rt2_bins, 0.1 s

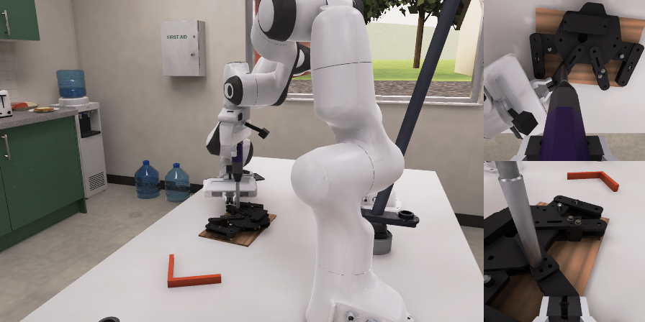R 493 -100 48, -32 87 -37, 94 34 0, 5. L 449 -63 244, 1 0 -100, 0 100 0, 34. Camera 18 1080 545, 33 -91 -26, -94 -34 -1

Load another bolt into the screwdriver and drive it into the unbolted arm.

0 128 128 128 128 128 128 231 128 128 128 128 128 128 179
